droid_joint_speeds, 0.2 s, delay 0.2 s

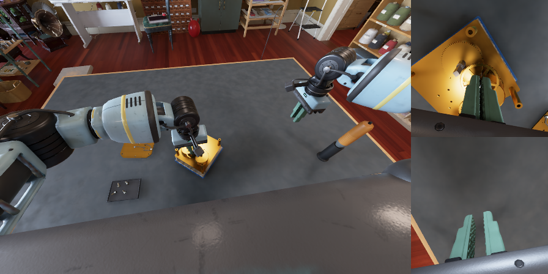R joints 100 66 -82 96 -95 88 -58, 491 -415 173, 0 0 -100, 100 -3 0, 14. L joints 99 13 -96 93 -103 80 -96, 449 -6 95, 1 -4 -100, -4 100 -4, 3. Torso joints 449. Camera 160 -11 592, 57 -9 -82, -15 -99 0

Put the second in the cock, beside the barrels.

[0.00, 0.00, 0.00, 0.00, 0.00, 0.00, 0.00, 0.88, 0.00, -0.01, 0.00, 0.00, 0.00, 0.00, 0.00, 1.00, 0.000]
